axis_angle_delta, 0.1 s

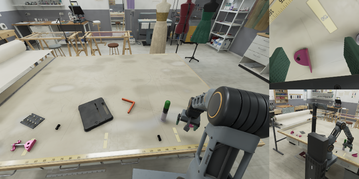R 437 -120 885, 0 0 -100, 32 95 0, 94. Base. Camera 25 174 1502, 76 7 -64, 9 -100 0

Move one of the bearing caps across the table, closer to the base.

position: -0.3 -1.0 0.0; rotation: 0.00 0.00 -1.00 1.5
base: 1.0 0.0 3.8
